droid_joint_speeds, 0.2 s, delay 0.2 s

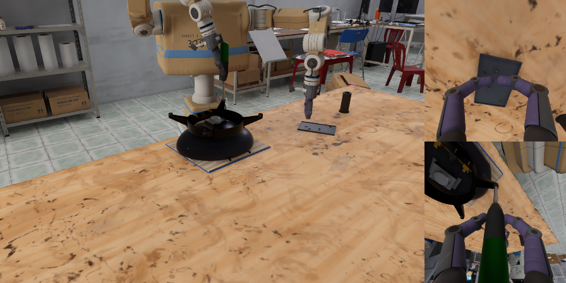R joints 135 10 -110 119 -43 15 51, 329 -11 248, 15 33 -93, -91 42 0, 26, tips 0 -22 145, 0 21 146. L joints 98 37 -115 85 -69 6 112, 433 328 46, 0 0 -100, -90 44 0, 5, tips 0 11 130, 0 -10 130. Torso joints 456. Base. Camera 1518 -424 542, -86 26 -43, 30 96 0

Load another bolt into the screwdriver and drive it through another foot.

[0.03, 0.02, 0.02, 0.00, -0.01, 0.04, 0.00, 0.91, 0.000, 0.000, 0.000, 0.000, 0.000, 0.000, 0.00, 0.00, 0.00, 0.00, 0.00, 0.00, 0.00, 0.96, 0.000, 0.000, 0.000, 0.000, 0.000, 0.000, 0.000, 0.000, 0.000, 0.00]
